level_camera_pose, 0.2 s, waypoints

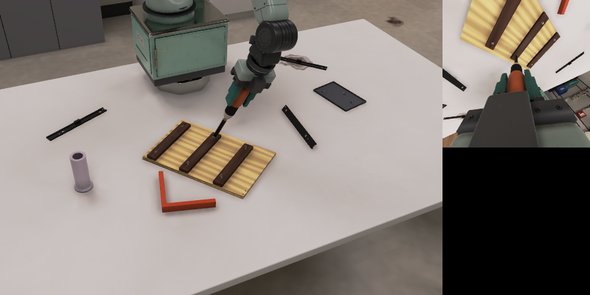R 59 711 1086, -35 91 20, -90 -27 -34, 35. Camera 884, 1 63 78, 100 -2 0
R515678522465591520410473466035

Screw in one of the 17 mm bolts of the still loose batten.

R516673521472594517408478467000
